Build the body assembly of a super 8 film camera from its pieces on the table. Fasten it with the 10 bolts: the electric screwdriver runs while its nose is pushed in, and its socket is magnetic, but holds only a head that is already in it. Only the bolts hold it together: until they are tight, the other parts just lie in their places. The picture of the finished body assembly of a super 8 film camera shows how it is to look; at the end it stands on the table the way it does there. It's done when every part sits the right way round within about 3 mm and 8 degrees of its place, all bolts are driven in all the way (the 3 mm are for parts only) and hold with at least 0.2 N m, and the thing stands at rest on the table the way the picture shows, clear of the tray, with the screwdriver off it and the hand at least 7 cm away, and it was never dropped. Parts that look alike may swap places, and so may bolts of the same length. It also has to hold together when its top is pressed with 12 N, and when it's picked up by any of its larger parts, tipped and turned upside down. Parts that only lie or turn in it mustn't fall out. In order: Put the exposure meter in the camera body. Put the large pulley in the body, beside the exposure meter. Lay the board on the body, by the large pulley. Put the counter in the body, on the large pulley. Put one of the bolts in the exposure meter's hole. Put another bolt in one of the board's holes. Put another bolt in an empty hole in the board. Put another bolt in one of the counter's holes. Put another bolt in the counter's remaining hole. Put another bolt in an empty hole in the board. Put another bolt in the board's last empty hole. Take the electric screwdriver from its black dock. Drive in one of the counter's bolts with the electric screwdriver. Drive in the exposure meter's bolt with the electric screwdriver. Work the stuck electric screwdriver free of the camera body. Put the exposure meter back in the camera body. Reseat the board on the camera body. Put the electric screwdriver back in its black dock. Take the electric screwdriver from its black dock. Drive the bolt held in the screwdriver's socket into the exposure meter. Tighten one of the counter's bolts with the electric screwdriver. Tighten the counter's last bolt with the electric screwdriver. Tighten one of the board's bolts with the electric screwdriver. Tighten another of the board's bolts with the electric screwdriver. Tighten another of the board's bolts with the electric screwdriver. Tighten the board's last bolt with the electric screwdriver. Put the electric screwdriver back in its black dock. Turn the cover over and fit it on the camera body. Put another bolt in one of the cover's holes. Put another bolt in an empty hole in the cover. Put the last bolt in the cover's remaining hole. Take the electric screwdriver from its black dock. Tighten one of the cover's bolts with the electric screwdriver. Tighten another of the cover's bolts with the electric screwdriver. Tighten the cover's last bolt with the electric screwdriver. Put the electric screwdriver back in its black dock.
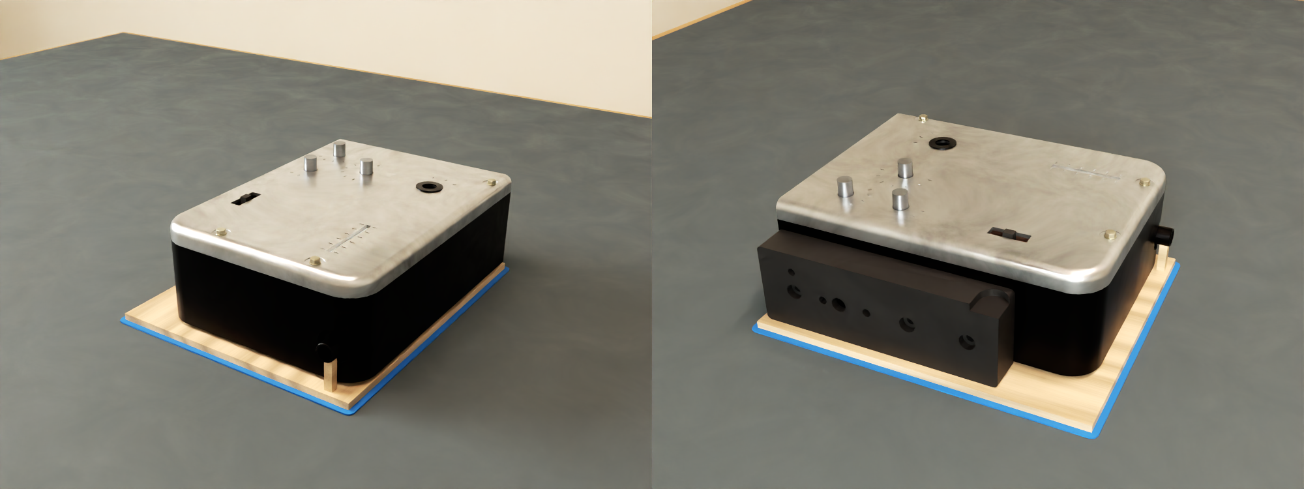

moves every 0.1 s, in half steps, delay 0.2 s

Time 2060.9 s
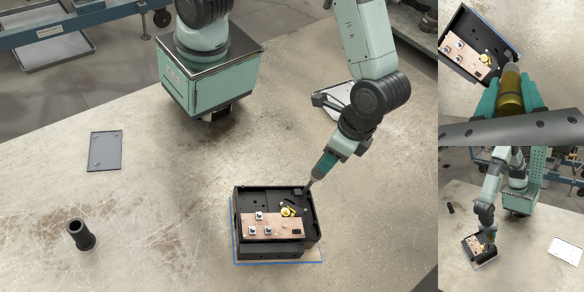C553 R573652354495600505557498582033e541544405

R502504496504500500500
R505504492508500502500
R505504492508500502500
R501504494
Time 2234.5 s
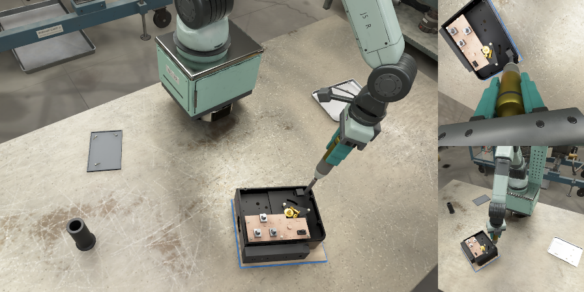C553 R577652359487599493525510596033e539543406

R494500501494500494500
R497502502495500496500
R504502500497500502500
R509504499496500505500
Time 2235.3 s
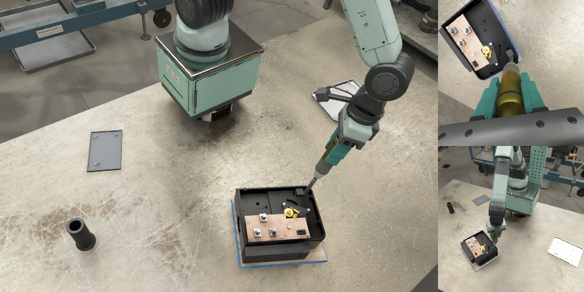C553 R577652359486599493525510596033e538542406

R501502502494500499500
R497500502494500494500
R492500503495498492500
R492500503495498492500
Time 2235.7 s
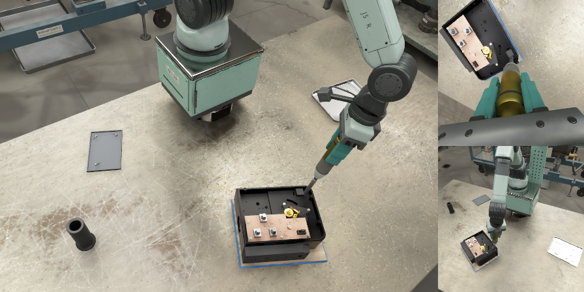C553 R577652359487599493526510596033e538542406

hold
hold
R504502500496500500500
R509504499497500502500
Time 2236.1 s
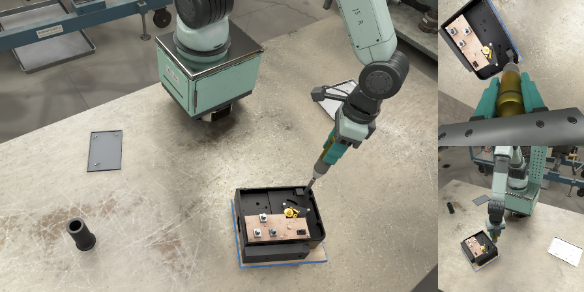C553 R576652359489599493525510596033e537541406

R511504498498500504500
R512504500496500505500
R512502500496498505500
hold
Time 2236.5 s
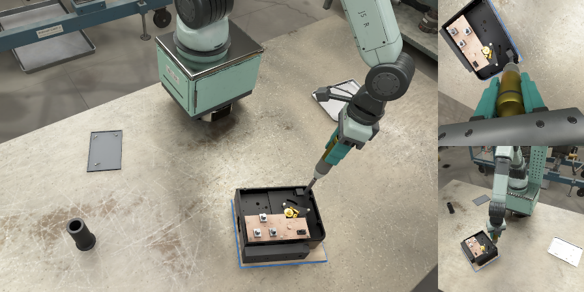C553 R577652359486599493525510596033e539543406

R500504500495500496500
R494500501495500492500
R492498503494498490500
R494500501495498492500
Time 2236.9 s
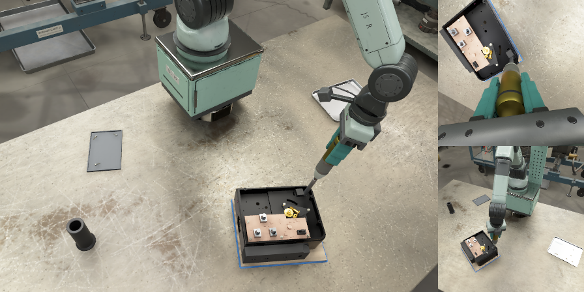C553 R577652359486599493526510596033e539543406

R496500500496500493500
hold
R506502501496500500500
R509502499497498502500
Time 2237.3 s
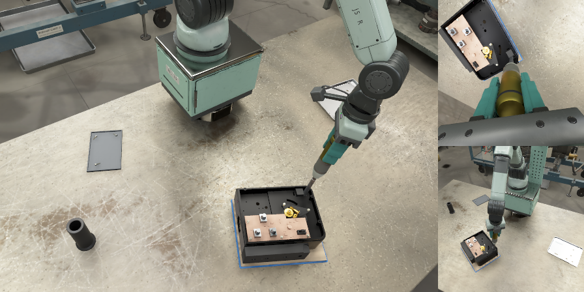C553 R576651359490599493526510596033e536541406

R509502499497498502500
R504504500
R503502501
R503500501
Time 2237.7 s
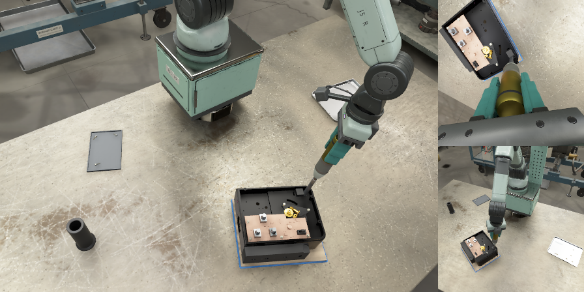C553 R577652359487599493525510596033e538542406

hold
hold
hold
hold
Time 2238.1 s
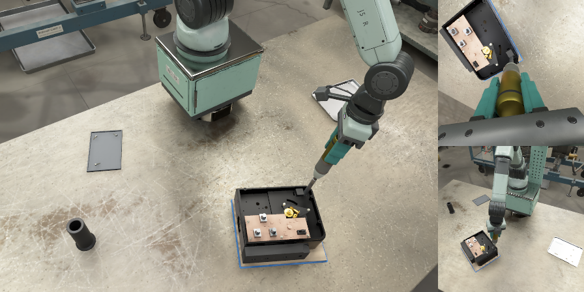C553 R577651359487599493525510596033e538542406

hold
hold
hold
hold
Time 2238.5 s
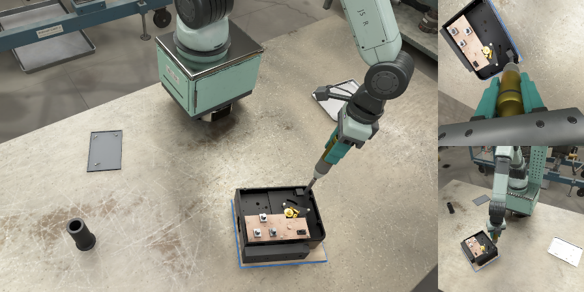C553 R577651359487599493525510596033e538542406

hold
R504500502494500499500
R507498503493500500500
R509500504493498504500
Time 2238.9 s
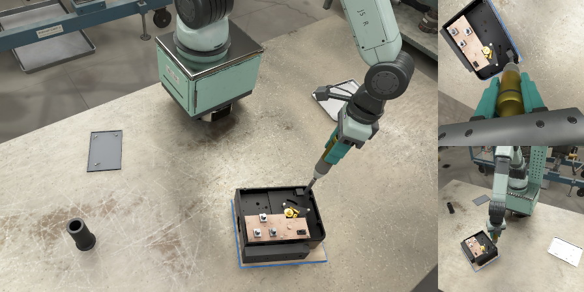C553 R577651359487599493525510596033e538542406

R511500503
R508500502494500501500
R503498501494500499500
R496496500496498493500
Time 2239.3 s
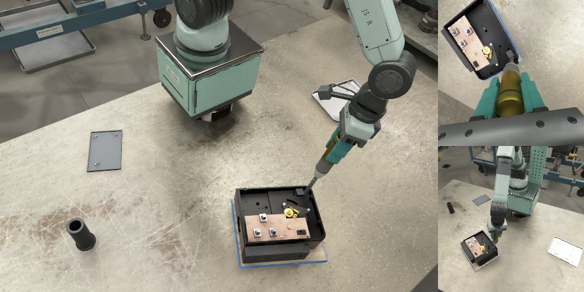C553 R577651360485598492525512596033e539542407

R493496500495498492500
R494496501495500492500
R496498500495500492500
hold
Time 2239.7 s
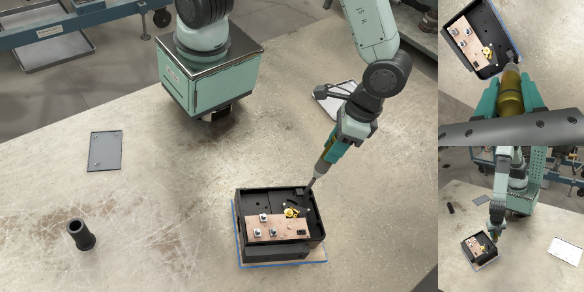C553 R576651360488599492525511596033e537541407

R504500500494498499500
R510500501495498503500
R512500500496498505500
R513500502494500506500
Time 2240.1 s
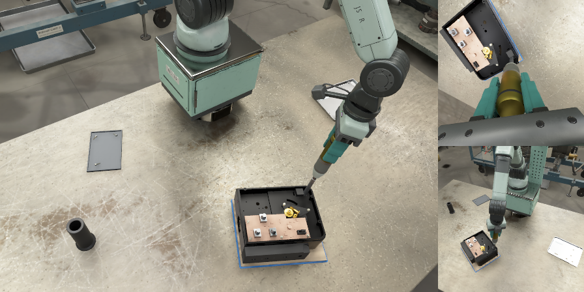C553 R576651360488599492525511596033e537541407

R512500500
hold
R503500501
R497500502493498493500
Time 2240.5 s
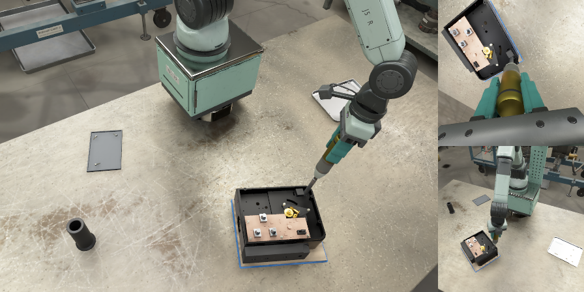C553 R577651360484598492525512596033e539542407

R494496501494498490500
R496496500494498490500
R497496499495498492500
R500496500
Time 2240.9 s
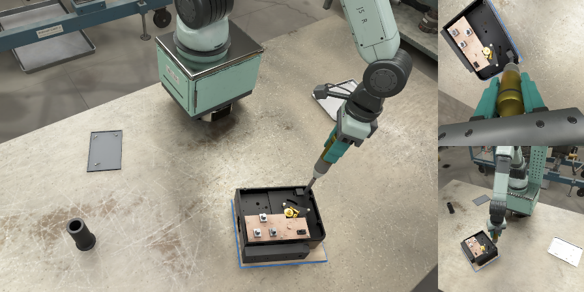C553 R576651360488599492525511596033e538541407

R504498500495500496500
R512498500496500500500
R514500500496500505500
R514500500494500506500
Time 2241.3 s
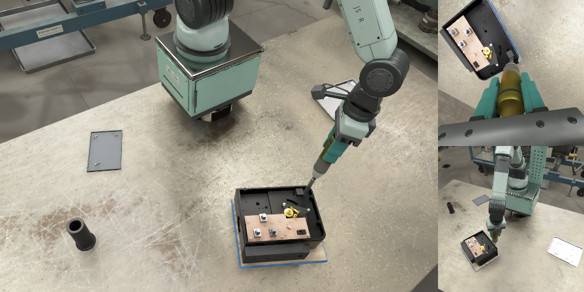C553 R576651360488599492525511596033e536540407

R512500500
R509500499496498500500
R503498501494498499500
R497498502493498493500
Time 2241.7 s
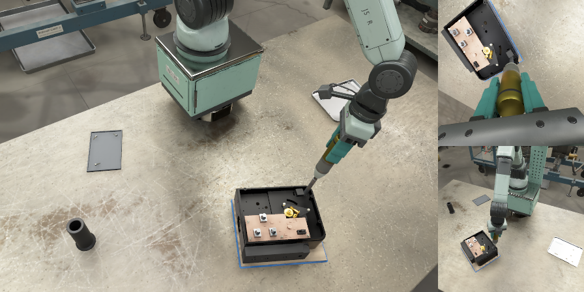C553 R577651360485598492525512596033e539542407

R494496501494500490500
R496496500495500492500
R497498499495498492500
R499498498
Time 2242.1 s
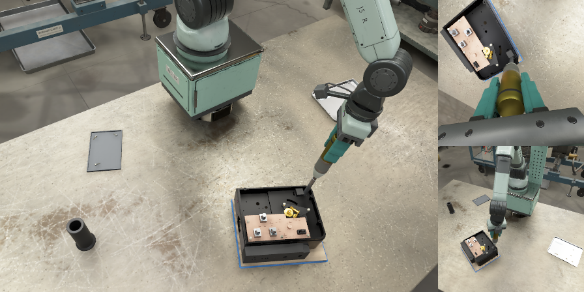C553 R576651360487599492526511596033e538541407

R504498500495500496500
R511498498496500500500
R512498500
R507498500494500499500
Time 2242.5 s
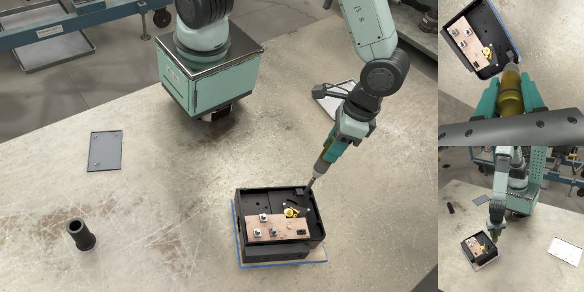C553 R576651360488599492525511596033e537540407

hold
R504500500
hold
hold
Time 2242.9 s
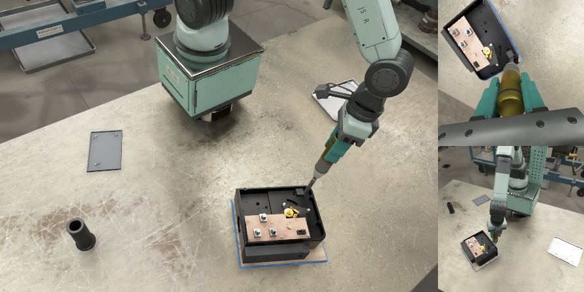C553 R577651360487599492526512596033e538541407

R503498501
hold
hold
hold
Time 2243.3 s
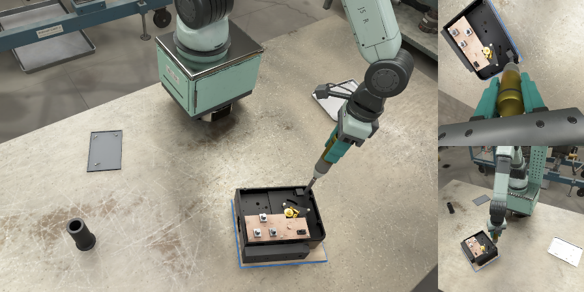C553 R577651360487599492526511596033e538541407

R504502500
R504500500
R503500501
R503498501
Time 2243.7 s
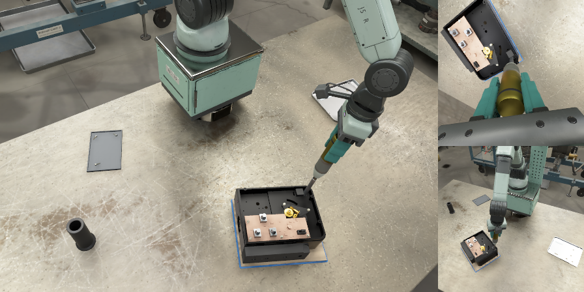C553 R577651360486599492526511596033e538541407

R507498503494498499500
R509500504494498501500
R512500504493498504500
hold
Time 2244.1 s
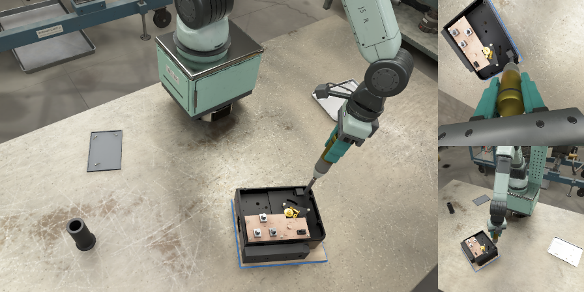C553 R577651360486599491525512596033e538541407

R503498501494500499500
R498498501496500493500
R494498501495498492500
R494498501494498490500
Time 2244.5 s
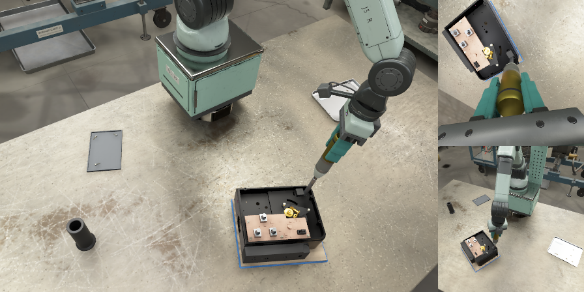C553 R577651360486599491525512596033e538541408

R494496499
R499498498496500493500
R504498500495500496500
R510498501496500500500
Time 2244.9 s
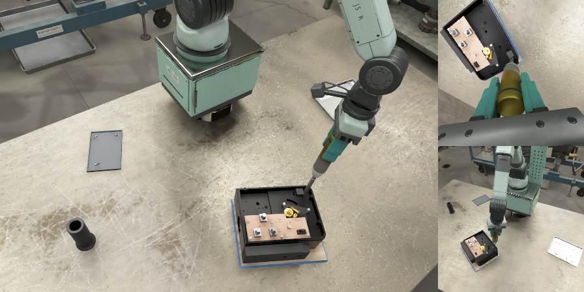C553 R575651360489599491525512596033e536540408

R514500500495498503500
R514500500495498503500
R512500500495498503500
R509500499
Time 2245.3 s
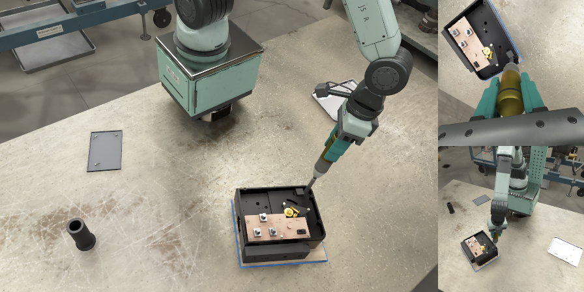C553 R577651360486599491525513596033e538541408

R504498500494500499500
R498498501495500492500
R494498499494500490500
R494496499495498489500
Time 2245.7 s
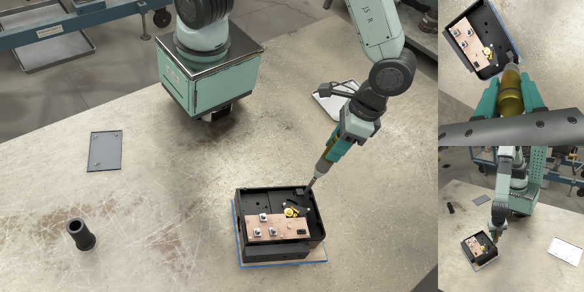C553 R577651360485598491525513596033e538541408

R494496499
R497498499495498492500
R503498498495500496500
R511498498496500500500
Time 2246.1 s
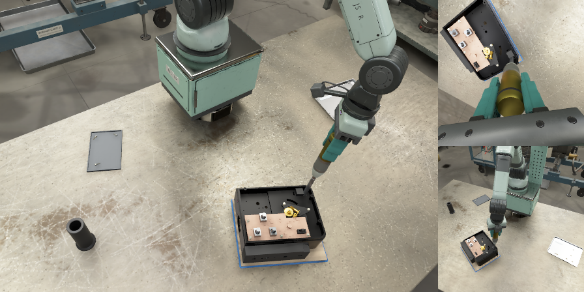C553 R575651360489599491525512596033e536540408

R514500500495498503500
R514500500495498503500
R512500500495500503500
R509500499
